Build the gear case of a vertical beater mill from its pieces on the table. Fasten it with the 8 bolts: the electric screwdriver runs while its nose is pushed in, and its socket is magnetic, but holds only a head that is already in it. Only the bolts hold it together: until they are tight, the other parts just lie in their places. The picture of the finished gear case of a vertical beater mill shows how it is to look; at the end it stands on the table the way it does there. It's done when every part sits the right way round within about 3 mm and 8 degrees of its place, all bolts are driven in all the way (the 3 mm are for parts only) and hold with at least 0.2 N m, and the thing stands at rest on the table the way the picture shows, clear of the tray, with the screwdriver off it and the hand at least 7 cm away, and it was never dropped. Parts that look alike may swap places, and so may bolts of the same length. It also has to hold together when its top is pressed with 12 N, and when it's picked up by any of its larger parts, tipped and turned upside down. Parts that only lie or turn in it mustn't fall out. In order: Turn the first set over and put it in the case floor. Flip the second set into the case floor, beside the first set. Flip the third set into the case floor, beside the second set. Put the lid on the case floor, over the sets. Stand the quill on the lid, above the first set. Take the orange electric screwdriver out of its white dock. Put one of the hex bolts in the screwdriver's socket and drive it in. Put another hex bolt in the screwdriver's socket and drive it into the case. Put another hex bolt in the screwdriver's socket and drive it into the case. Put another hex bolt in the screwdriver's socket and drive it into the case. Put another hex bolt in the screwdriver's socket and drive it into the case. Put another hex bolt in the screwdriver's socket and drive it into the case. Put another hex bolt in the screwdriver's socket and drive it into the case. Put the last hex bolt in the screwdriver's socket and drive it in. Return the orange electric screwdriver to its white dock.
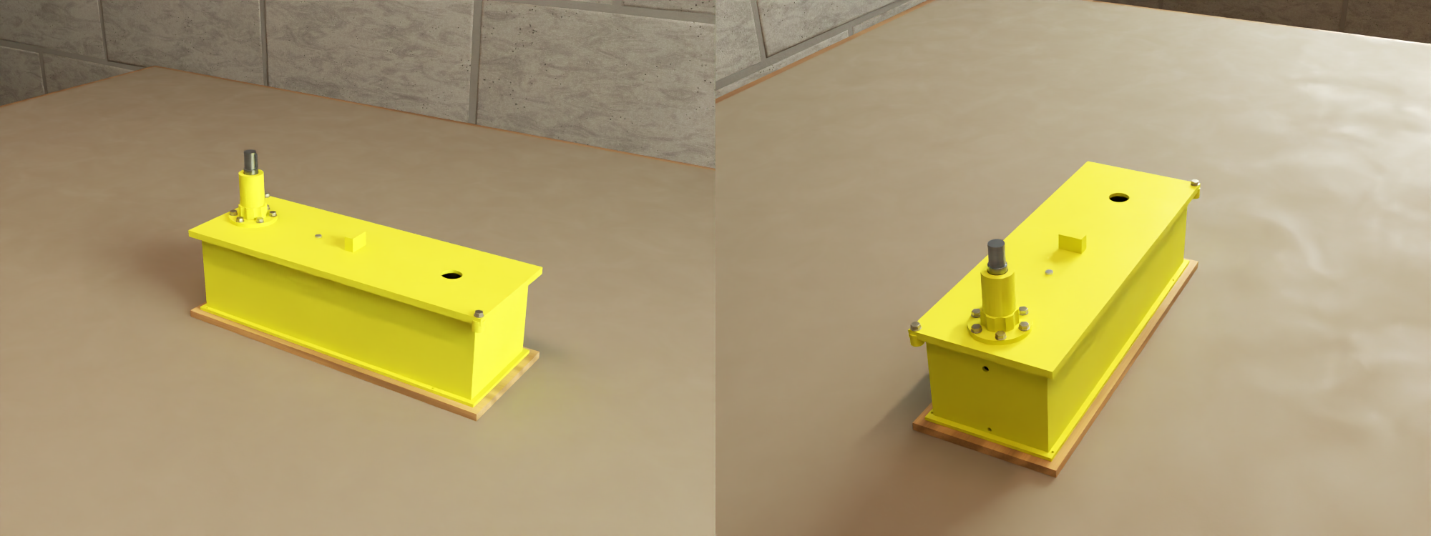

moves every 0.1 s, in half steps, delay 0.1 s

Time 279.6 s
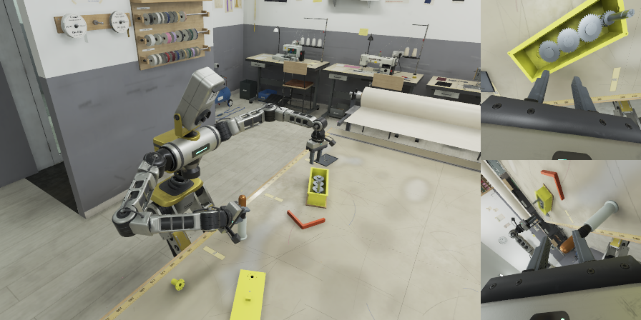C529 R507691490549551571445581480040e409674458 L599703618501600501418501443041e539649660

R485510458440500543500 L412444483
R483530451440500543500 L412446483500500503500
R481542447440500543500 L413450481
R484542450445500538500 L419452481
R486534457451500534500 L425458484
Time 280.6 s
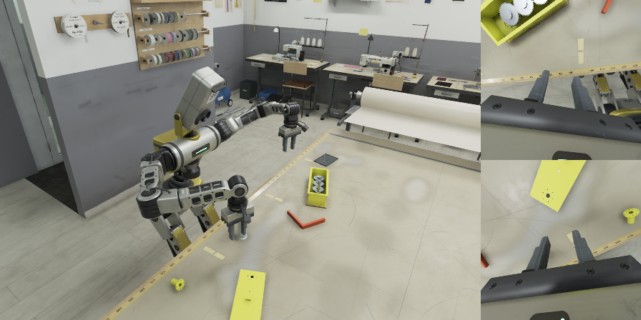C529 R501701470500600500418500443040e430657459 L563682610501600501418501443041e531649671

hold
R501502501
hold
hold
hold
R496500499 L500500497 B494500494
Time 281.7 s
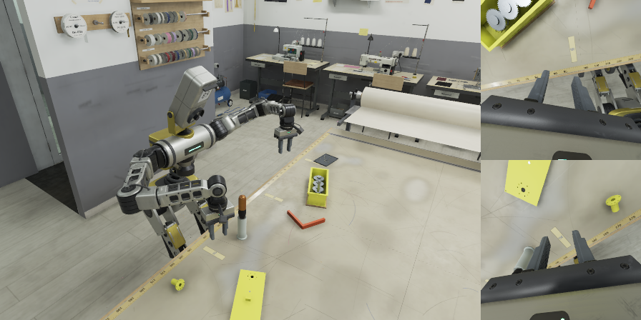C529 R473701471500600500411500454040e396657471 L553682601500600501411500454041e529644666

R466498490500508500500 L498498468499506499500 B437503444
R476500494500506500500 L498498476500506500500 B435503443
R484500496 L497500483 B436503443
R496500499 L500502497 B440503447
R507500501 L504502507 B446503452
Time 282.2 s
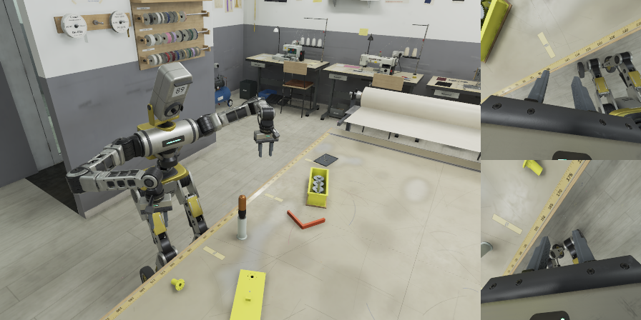C529 R415701486500600500402500478040e342658505 L527682591501600501402501479041e518642662

R520500502499498501500 L508500515500496500500 B454502459
R528500502499494501500 L509500522500494500500 B464502468
R534502502500492500500 L511502529500494500500 B476501478
R541502503501492501500 L514502535500492500500 B489500489
R541502500501492501500 L514502535500490500500 B500500493
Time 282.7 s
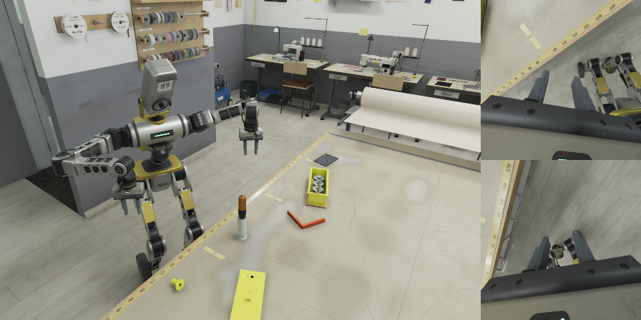C529 R394701503500600500401500486040e327657524 L513682599501600500401501487041e513645669

R528502499 L509502522 B507500487
R501500499500500500500 L503502500501500501500 B513499475
R474500498500506500500 L491498475500506500500 B518499462
R459502497501508499500 L486500459500510500500 B524499451
R455502501501510499500 L486500457501510499500 B528499442
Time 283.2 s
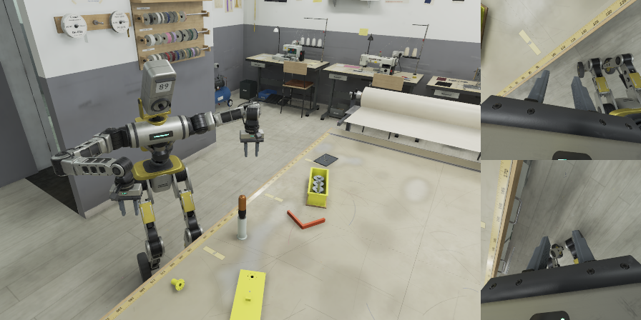C529 R390701498499600500400499492040e323657523 L514682587501600500400501492041e517646657

R459500505500510500500 L485500461500508500500 B532498434
R465500505500508500500 L483500468500508500500 B534497428
R472500506500506500500 L485500475500508500500 B536497424
R480500506500504500500 L487500482 B537497423
R487500505 L493500490500502500500 B538498423
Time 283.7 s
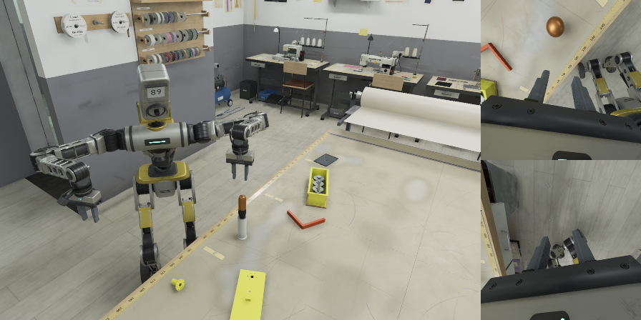C529 R353701489500600500403500525040e297658533 L500682533501600500403501526041e523641599

R496500502500502500500 B537498425
R501500499 L501500501 B534498429
R510500495500498500500 L506500508499498501500 B531498436
R514500491500496500500 L515498514497496500500 B527498444
R521500484500494500500 L523500516499494499500 B523499454
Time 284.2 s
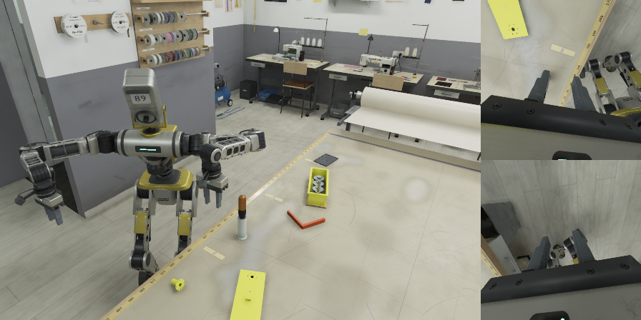C529 R322701487500600500414500551040e280658544 L475682489501600500414501551041e516641546

R526500481500492500500 L527500520500492500500 B517499464
R533498476500490500500 L533500523500490500500 B511500476
R536498473500490500500 L538498527500490500500 B505500488
R537498472500490500500e526490464 L539500529500490500500
R533500476499490501500 L535500524500492500500e518516531
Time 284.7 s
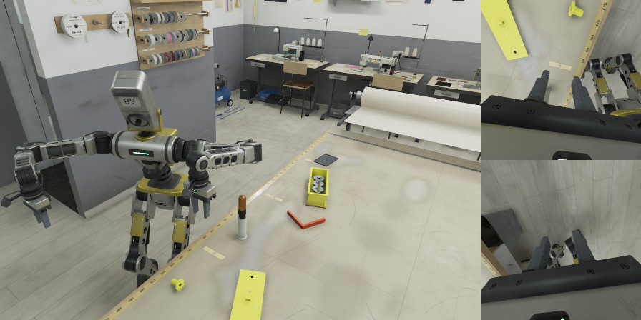C529 R315701482500600500416500554040e278658543 L468682477501600499416501555041e513645530

R522498482499494501500 L523500516500494500500
R511500491 L510498507
L504502504
R501500499500498500500 L501500501
hold
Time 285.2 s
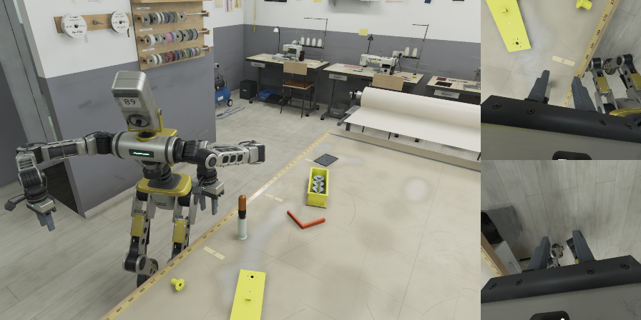C529 R321701478500600500414500550040e281656538 L474682481501600499414501551041e516648535

hold
hold
hold
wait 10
R503500497 L503500503 B502500506
R511500491500496500500 L512500508500496500500 B507500517
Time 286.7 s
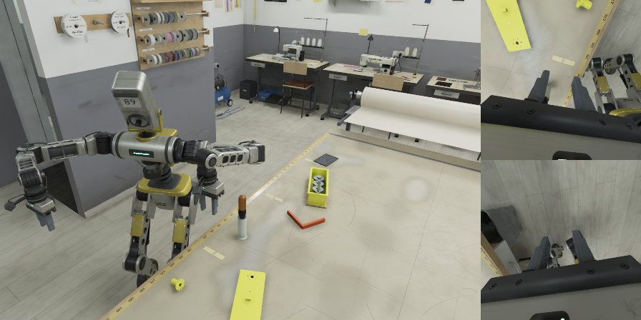C529 R321701478500600500413500550040e282656538 L474682481501600499414501551041e516648535

R525500482500492500500 L523500516500494500500 B512500529
R536502476500492500500 L532502522500492500500 B517501540
R538500478500492500500 L535500527500490500500 B521501550
R538500480500490500500 L532500530500490500500 B525501558
R535500483500490500500 L525500529500492500500 B528501566
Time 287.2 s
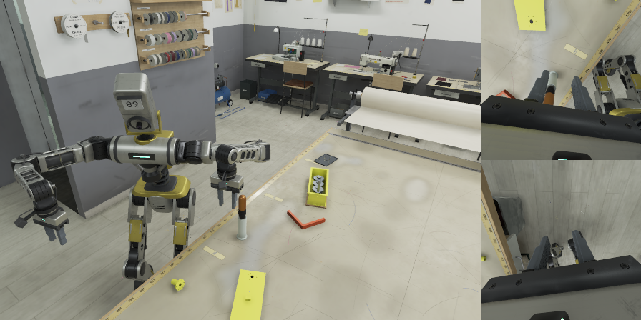C529 R344701456500600500405500531040e293656513 L493682491501600499405501532041e523654548

R532500486500492500500 L519500526500492500500 B531502572
R528500491500494500500 L516500524500492500500 B532503576
R521500495499496501500 L511534524516494501500e500506511 B533503578
R516500498499496501500 B533502578
R507502498500498500500 B532502576
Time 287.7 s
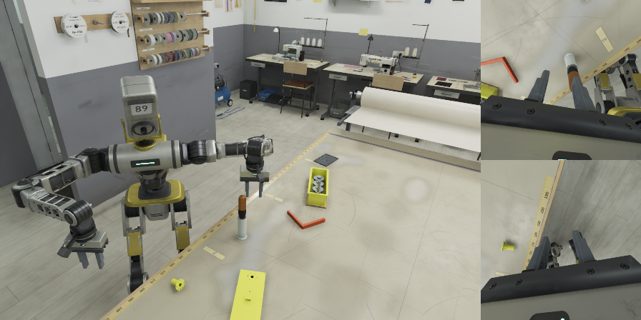C529 R389700429499600500400499497040e323655468 L518686512500600506400500498041e528659573

R497502500 B531502573
R493498502499502499500 L499496501500502500500 B529502568
R486498500499504499500 L501466484486504495500 B526502561
R477500498500506500500 L501468473487504493500 B522501553
R469500498500506500500 L496486469497506497500 B517501543
